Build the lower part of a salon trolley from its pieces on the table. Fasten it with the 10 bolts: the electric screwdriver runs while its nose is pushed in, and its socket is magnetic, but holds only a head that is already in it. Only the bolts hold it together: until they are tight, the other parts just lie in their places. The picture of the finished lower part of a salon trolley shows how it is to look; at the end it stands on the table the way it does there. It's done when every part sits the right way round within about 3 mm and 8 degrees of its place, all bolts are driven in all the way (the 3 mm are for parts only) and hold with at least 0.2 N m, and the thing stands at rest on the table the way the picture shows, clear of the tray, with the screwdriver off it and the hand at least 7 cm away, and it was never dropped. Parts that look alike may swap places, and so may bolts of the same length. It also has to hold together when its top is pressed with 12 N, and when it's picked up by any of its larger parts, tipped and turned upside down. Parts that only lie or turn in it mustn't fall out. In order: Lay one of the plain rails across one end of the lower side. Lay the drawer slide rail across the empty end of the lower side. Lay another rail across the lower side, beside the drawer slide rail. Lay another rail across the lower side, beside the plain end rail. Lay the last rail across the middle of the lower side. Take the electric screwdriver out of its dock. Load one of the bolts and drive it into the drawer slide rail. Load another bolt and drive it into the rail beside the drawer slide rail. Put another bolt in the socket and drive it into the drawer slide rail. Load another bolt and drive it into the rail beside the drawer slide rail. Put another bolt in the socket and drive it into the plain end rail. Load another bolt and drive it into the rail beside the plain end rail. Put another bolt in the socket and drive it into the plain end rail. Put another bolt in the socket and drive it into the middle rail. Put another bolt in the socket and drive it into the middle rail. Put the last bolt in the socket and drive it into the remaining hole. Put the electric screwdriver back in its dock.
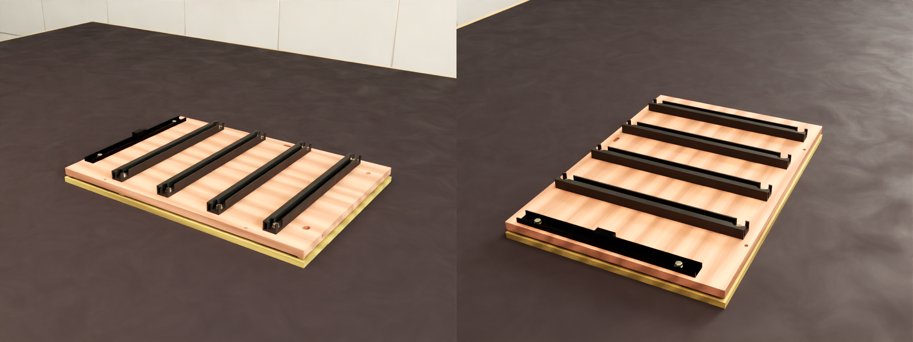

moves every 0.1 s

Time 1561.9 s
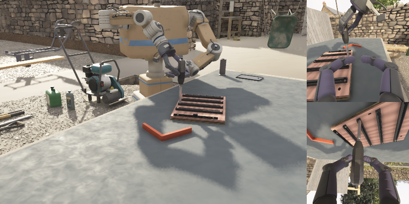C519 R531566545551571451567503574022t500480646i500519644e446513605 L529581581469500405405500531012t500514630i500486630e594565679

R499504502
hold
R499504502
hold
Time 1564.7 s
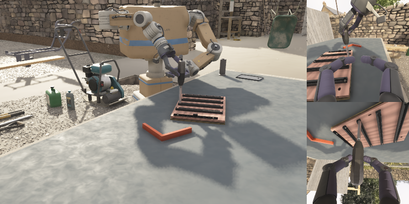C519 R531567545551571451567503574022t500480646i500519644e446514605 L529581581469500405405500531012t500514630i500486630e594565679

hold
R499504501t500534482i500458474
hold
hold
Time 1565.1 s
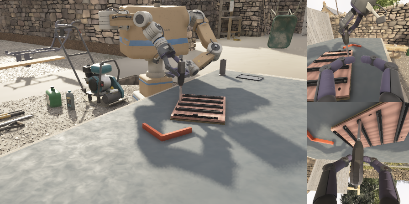C519 R531568545551571451567503574022t500480646i500519644e446514605 L529581581469500405405500531012t500514630i500486630e594565679

hold
hold
hold
hold
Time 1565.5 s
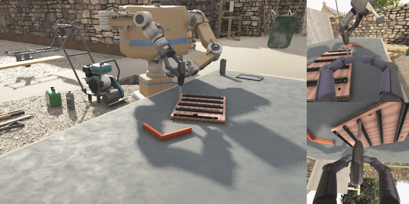C519 R531568545551571451567503574022t500480646i500519644e446514605 L529581581469500405405500531012t500514630i500486630e594565679

Re506544501
hold
R496507502i500457473
R498504502
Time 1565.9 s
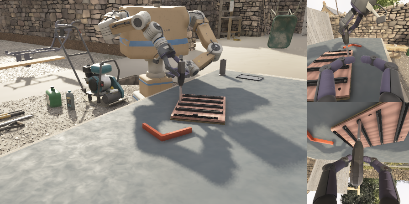C519 R531568545551571451567503574022t500479646i500518643e447525605 L529581580469500405405500531012t500514630i500486630e594565678

Ri500459475
Ri500458475
R500503502500501500500i500458474
R500501502500503500500
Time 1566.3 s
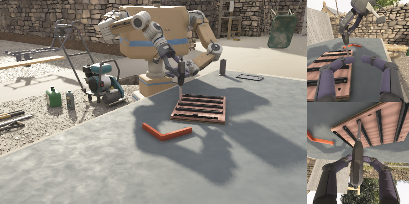C519 R531568545551571451567503574022t500480646i500519644e447525605 L529581581469500405405500531012t500514630i500486630e594565678

R500499502501505500500
R501498502501506501500
R500497502500505501500
R500498502500501500500t500534482
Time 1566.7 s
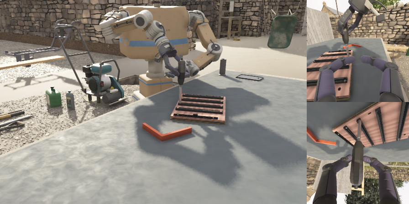C519 R531567545547571447572503569022t500480646i500518644e449524605 L529581580469500405405500531012t500514630i500486630e594565678

R499497502500498500500
R499492502
R499488502
R500489502
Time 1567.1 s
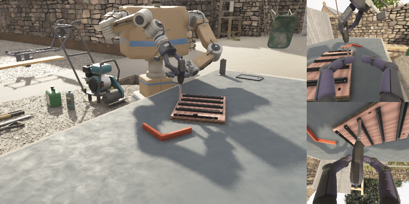C519 R531565545548571448571503570022t500480646i500519644e449523605 L529581580469500405405500531012t500514630i500486630e594565678

hold
hold
hold
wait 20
Rt500534481
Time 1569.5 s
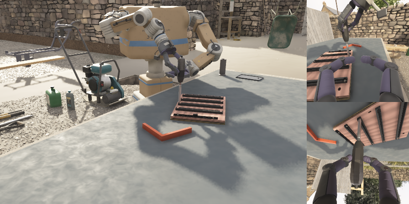C519 R531564545548571448571503570022t500480646i500519644e449523605 L529581580469500405405500531012t500514630i500486630e594565678

hold
hold
Rt500534482
hold
Ri500456473
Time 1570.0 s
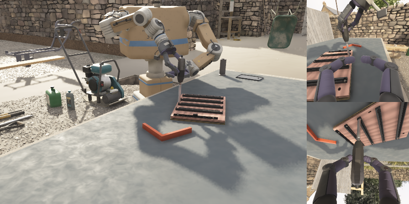C519 R531564545548571448571503570022t500480646i500519645e449523605 L529581580469500405405500531012t500514630i500486630e594565678

hold
Rt500533482
hold
hold
hold
hold
Ri500456472
hold
hold
hold
hold
hold
hold
hold
hold
hold
hold
hold
hold
hold
hold
hold
hold
hold
hold
Rt500533483
hold
hold
hold
hold
hold
hold
hold
hold
hold
hold
hold
hold
hold
hold
hold
hold
hold
hold
hold
hold
hold
hold
Ri500456471
hold
hold
hold
hold
hold
hold
hold
hold
hold
hold
hold
hold
hold
hold
hold
hold
hold
hold
hold
hold
hold
hold
hold
hold
hold
hold
hold
hold
hold
hold
hold
hold
hold
hold
hold
Rt500532483
hold
hold
hold
hold
hold
hold
hold
hold
hold
hold
hold
hold
hold
hold
hold
Ri500455470
hold
hold
hold
hold
hold
hold
hold
hold
hold
hold
hold
hold
hold
Rt500532484
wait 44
Ri500455469
hold
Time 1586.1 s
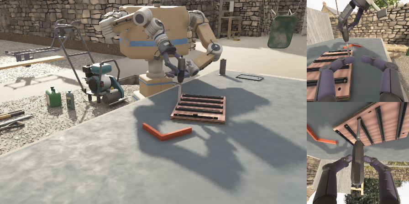C519 R531564545548571448571503570022t500480646i500519645e449523605 L529581580469500405405500531012t500514630i500486630e594565678

hold
hold
Ri500456470
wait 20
R500495502 L501495503i500502499
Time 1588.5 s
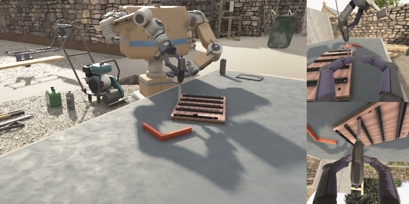C519 R531564545548571448571503570022t500480646i500519645e449523605 L529581581469500405405500531012t500514630i500486630e594565678

R500490502 L502489506t500497499i500505498
R499485504500499500500 L503481509500500495500t500496498i500507497
R497482508500497500500 L504474511500499484500t500500501i500499501e518479493
R495479513500495500500 L508470513500499472500
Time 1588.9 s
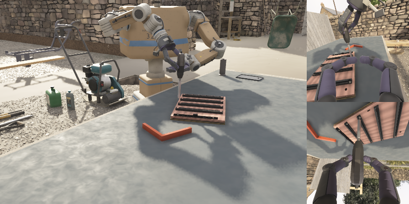C519 R530558547549571450569503572022t500480646i500519645e448520605 L530573584470505405406515530006t500512629i500490629e599561677

R493478518500494500500 L515468514501501462500t500502501e531455489
R490480524500492500500 L522471515502503456500
R489481529500488499500 L528475517502505454500e536445498
R487484531500486500500e474493501 L531480517502508454500
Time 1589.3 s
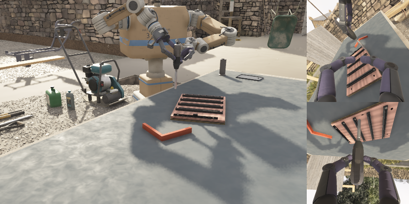C519 R526551557556570457559503581022t500480646i500519644e440518605 L540562590475524406434567535010t500514630i500487630e613541675

R486485532500486500500e472487503 L535484516503510454500
R486487534501486500500 L539490516504511455500e520453507
R486489536501485499500e474495504 L542495516506513455500
R486494535501486500500e474494505 L543501514508515456500
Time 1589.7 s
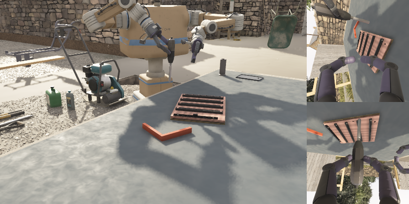C519 R520546571564570469541503591022t500480646i500519644e429515606 L556559597481543412494589545010t500514630i500487630e623521678

R486489535500485499500e474489507 L542496512508517456500
R486492534500486500500 L541499514509519458500e507466512
R489490531500487499500e482498506 L539497514509522459500
R490495529501489500500 L541500514511524460500
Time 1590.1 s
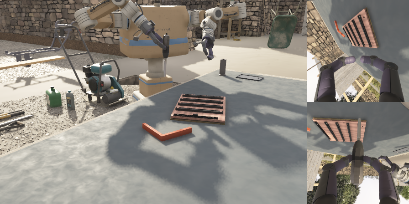C519 R515544585569570481524503597022t500480646i500519644e418513609 L572559602488562422558568545010t500514630i500487630e627506684

R492492524501490500500 L541494512511525462500
R493494520501492500500 L540496512512527463500e501475512
R494496516500494500500 L538498513512529464500
R496496510500496500500 L536499513513531467500
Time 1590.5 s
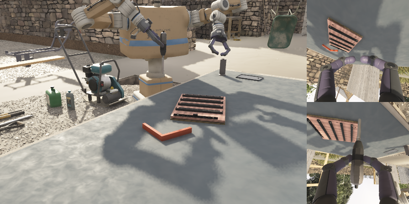C519 R512542592571570488514503599022t500480646i500519644e414512611 L588559608496578437596520519010t500514630i500487630e628496690

L538498513514533468500
R500498502 L539498513514533471500
L540499513515535472500e493484501
L540502513516536474500
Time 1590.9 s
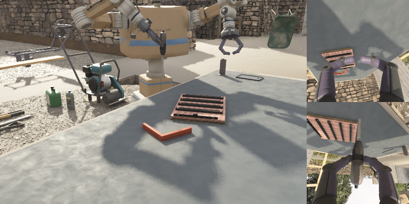C519 R512542593571570489513503599022t500480646i500519644e414512611 L605559613504589455593480469010t500514630i500487630e627489693

L539505514517537476500
L535511513518538479500
L533517511518540480500
L526525509519540483500
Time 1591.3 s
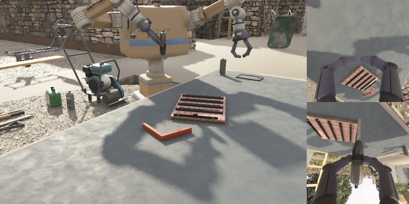C519 R512542593571570489513503599022t500480646i500519644e414512611 L620566619512596475553472420010t500514630i500487630e623487689

L518532506519539485500
L511534503519538487500
L506532501517534490500
L501524501514526494500e480522474
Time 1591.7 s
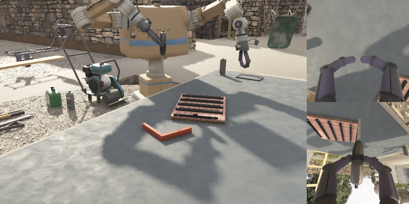C519 R512542593571570489513502599022t500480646i500519644e414512611 L625580620519598493502493400010t500514630i500487630e614491678

L499517501510518496500
L499509501505510498500
L499503501
L500500502500501500500
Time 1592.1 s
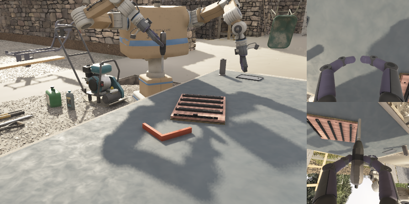C519 R512542593571570489513503599022t500480646i500519644e414512611 L625584620520598498489500401010t500514630i500487630e611496673

R500498502 L500499502
hold
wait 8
B500501501
B498508510
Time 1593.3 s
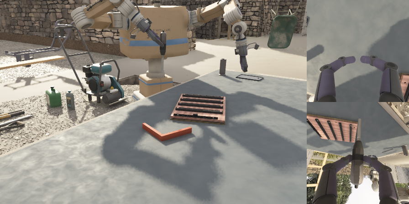C519 R512542593571570489512502599022t500480646i500519644e414512611 L625584621520598498489500401010t500514630i500487630e611496673

B494520526
B490533543
B486543556
B485547562
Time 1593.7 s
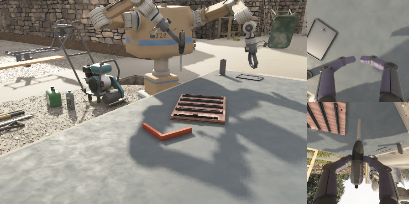C519 R541542606571570499499502600022t500480646i500519644e437512610 L649584648520598500503500400010t500514630i500487630e625496695

B486545559
B488538551
B491528537
B496514519
